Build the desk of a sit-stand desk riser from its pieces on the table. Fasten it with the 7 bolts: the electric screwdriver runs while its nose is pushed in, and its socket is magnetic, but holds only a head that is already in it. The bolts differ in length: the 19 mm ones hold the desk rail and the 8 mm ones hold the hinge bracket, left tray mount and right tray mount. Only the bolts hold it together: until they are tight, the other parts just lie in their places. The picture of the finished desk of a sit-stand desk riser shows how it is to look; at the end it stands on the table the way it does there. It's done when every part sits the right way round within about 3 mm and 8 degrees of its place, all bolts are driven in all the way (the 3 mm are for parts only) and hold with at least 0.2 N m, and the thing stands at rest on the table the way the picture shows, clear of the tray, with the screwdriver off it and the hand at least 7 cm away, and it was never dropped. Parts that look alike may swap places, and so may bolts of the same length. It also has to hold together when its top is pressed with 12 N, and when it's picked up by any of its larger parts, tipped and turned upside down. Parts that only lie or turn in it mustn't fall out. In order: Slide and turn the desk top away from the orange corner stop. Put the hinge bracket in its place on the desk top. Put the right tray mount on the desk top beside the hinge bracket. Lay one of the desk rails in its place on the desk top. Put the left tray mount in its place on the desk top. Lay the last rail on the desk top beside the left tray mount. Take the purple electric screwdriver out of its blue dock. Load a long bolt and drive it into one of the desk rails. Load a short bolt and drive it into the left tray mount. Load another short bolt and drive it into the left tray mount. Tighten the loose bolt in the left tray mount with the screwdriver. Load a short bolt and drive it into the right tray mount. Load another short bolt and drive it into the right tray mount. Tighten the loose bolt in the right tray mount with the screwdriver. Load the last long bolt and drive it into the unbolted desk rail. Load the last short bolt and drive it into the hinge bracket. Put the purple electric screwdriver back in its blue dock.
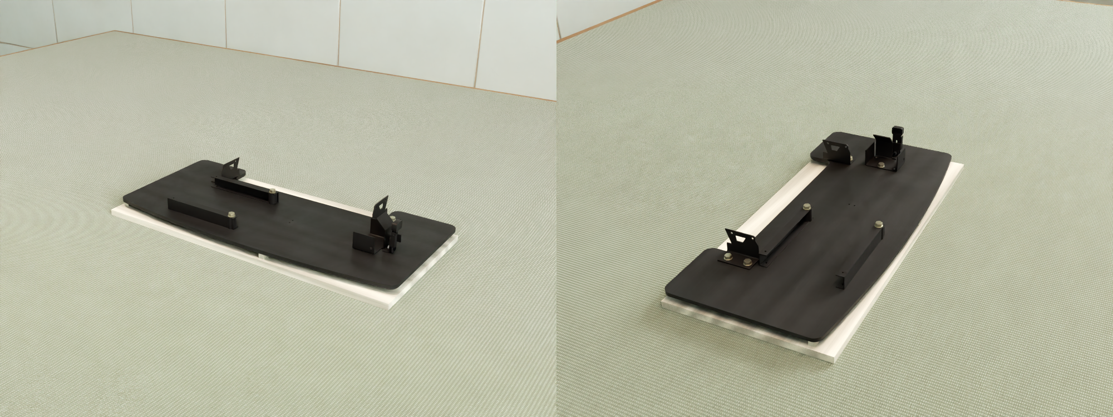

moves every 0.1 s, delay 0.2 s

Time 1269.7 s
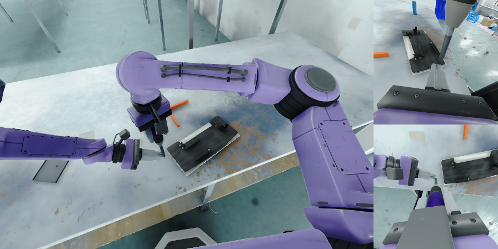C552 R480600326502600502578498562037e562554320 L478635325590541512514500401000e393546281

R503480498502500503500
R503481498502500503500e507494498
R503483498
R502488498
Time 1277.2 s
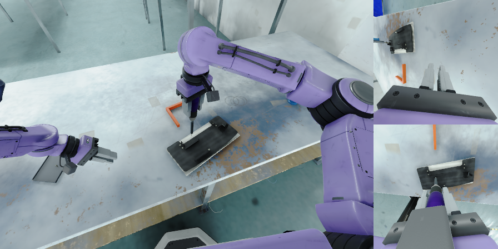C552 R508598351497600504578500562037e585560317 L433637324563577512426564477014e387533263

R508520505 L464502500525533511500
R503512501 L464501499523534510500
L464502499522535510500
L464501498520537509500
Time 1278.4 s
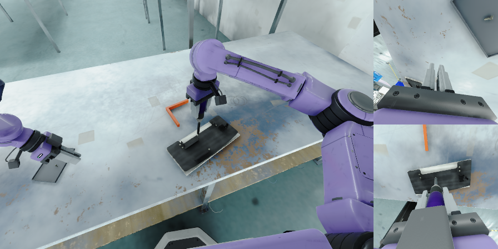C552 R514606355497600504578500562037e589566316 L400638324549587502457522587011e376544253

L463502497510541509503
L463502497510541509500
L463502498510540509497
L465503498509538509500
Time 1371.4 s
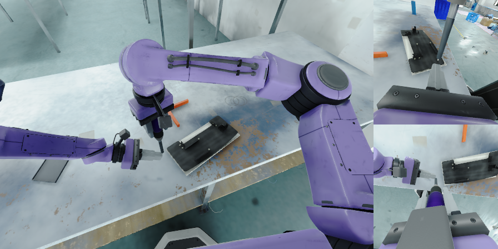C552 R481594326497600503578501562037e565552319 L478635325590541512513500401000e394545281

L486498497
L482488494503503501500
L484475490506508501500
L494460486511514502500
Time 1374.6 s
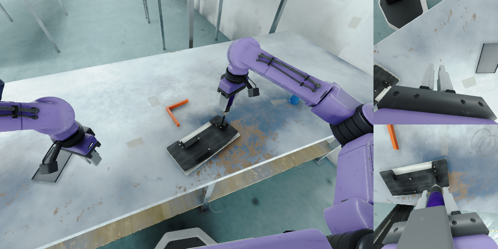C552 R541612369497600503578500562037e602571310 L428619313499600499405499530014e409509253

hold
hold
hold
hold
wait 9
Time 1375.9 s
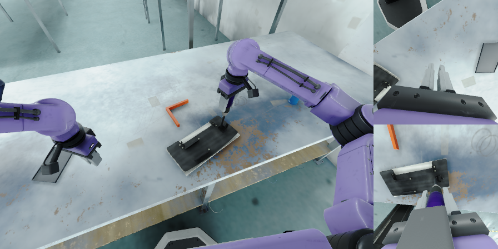C552 R541612369497600503578501562037e602571310 L428620313499600499405499530014e409509254

hold
hold
hold
hold
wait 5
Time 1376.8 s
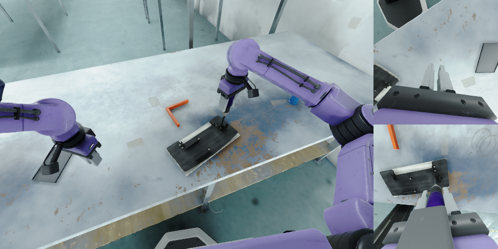C552 R541612369497600503578501562037e602571310 L428620313499600499405499530014e409509254

hold
hold
hold
hold
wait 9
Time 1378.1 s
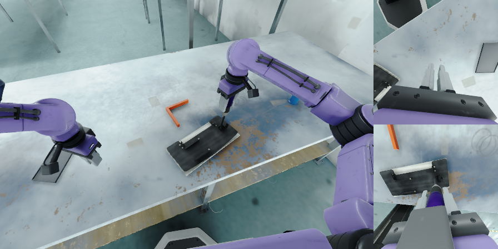C552 R541612369497600503578501562037e602571310 L428620313499600499405499530014e409509254

hold
hold
hold
hold
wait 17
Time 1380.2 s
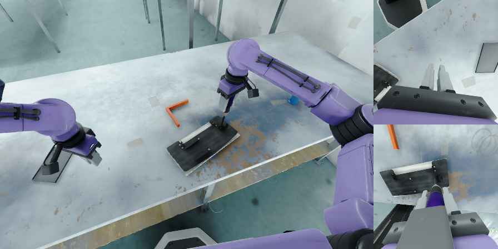C552 R541612369497600503578501562037e602571310 L428620313499600499405499530014e409509254

hold
hold
hold
hold
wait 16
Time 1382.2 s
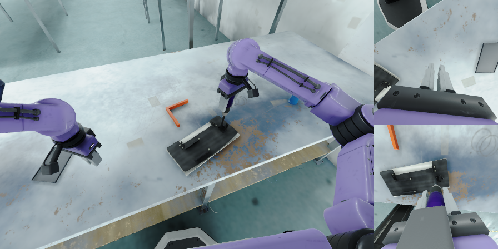C552 R541612369497600503578501562037e602571310 L428620313499600499405499530014e409509254

hold
hold
hold
hold
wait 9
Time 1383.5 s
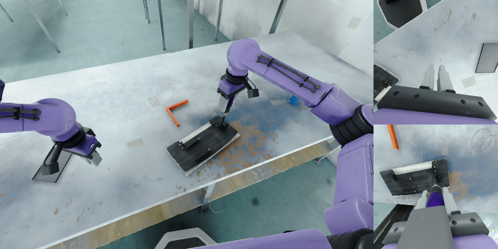C552 R541612369497600503578501562037e602571310 L428620313499600499405499530014e409509254

hold
hold
hold
hold
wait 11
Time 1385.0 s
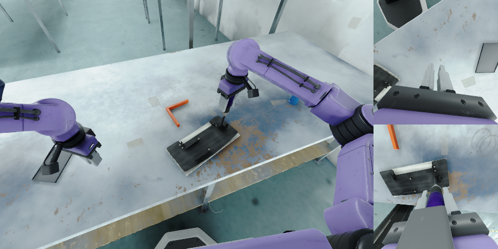C552 R541612369497600503578501562037e602571310 L428620313499600499405499530014e409509254

hold
hold
hold
hold
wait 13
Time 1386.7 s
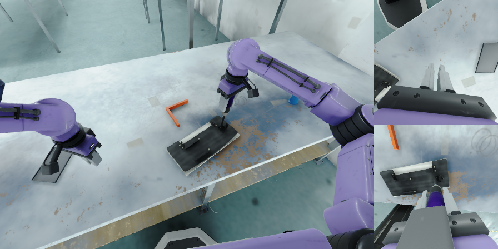C552 R541612369497600503578501562037e602571310 L428620313499600499405499530014e409509254

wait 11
R501501499
R502503499
R503505499
R503506499
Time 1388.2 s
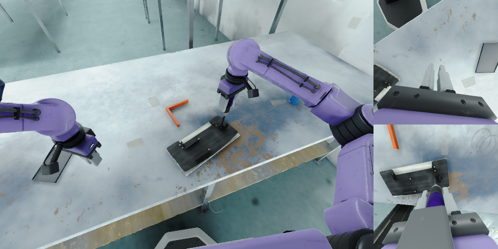C552 R541613368497600503578501562037e602572310 L428620313499600499405499530014e409509254

R502506499
R501507499e500507499
R500506499 Le500500500
R500505500e500506500
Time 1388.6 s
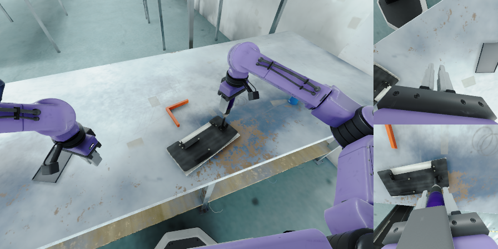C552 R541615368497600503578500562037e603572309 L428620313499600499405499530014e409509254

R500504500 Le499505497
R500502500
R500503500
R500505500
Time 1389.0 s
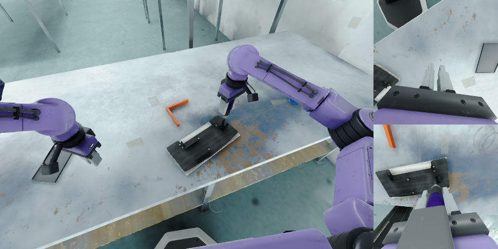C552 R541616368497600503578501562037e603574309 L428620313499600499405499530014e409509253

hold
R500499500
hold
hold
hold
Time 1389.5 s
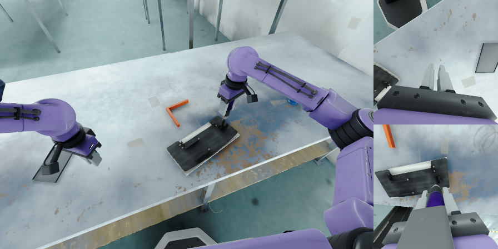C552 R542617369497600503578500562037e603574309 L428620313499600500405499530014e409509254

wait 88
R500500500
R500502500
R500504500
R500506500
R500507500
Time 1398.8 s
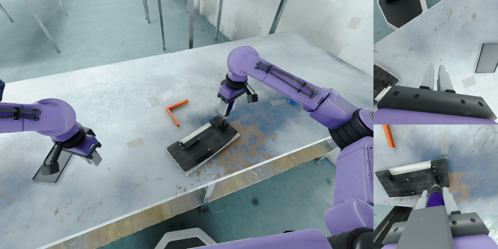C552 R542617368497600503578501562037e603574309 L428620313499600499405499530014e409509254

hold
hold
R500505500
hold
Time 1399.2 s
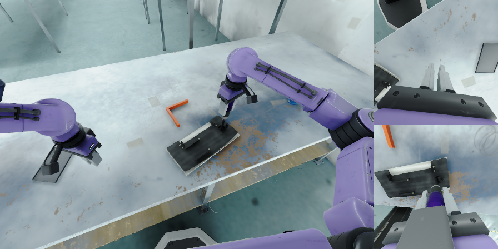C552 R542618369497600503578500562037e603574309 L428620313499600500405499530014e409509254

hold
hold
R500505501
hold
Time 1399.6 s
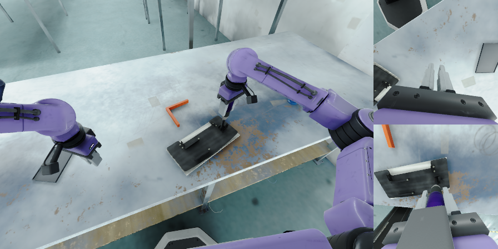C552 R542618369497600503578500562037e603574309 L428620313499600500405499530014e409509254

hold
hold
hold
hold
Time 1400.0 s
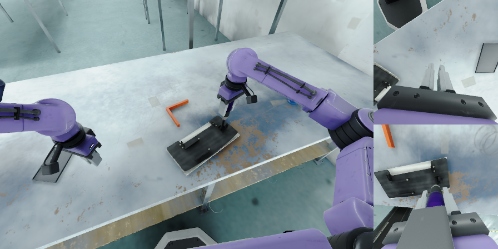C552 R542618369497600503578500562037e603574310 L428620313499600500405499530014e409509254

hold
hold
hold
R500505501
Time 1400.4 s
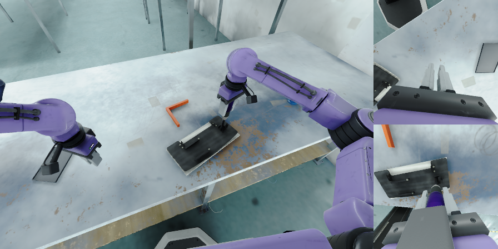C552 R542618369497600503578500562037e603574310 L428620313499600500405499530014e409509254

hold
hold
hold
R500505500
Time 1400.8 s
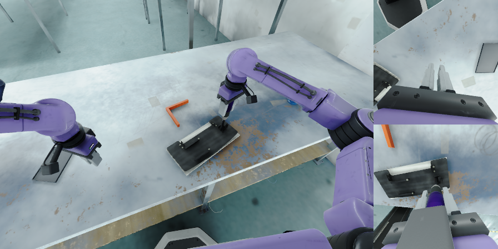C552 R542619369497600503578500562037e603574310 L428620313499600500405499530014e409509254

hold
hold
R501505500
hold
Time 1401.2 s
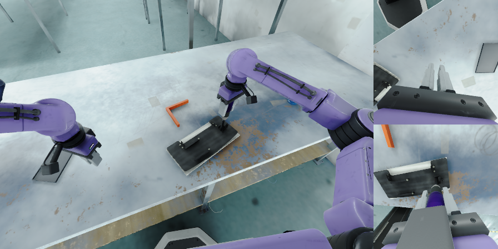C552 R542619369497600503578500562037e603575310 L428620313499600500405499530014e409509254

hold
hold
R500505501
hold
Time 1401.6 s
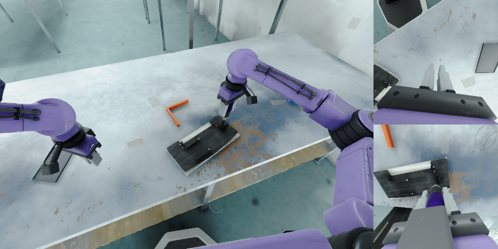C552 R542619369497600503578500562037e603575309 L428620313499600500405499530014e409509254

hold
hold
hold
R500505500
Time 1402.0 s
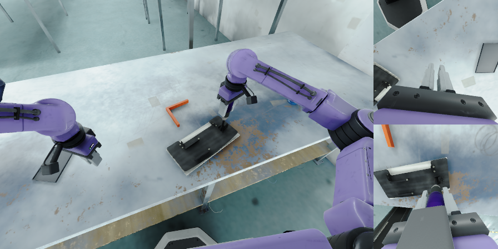C552 R542619369497600503578500563037e603575310 L428620313499600500405499530014e409509254

hold
hold
hold
hold
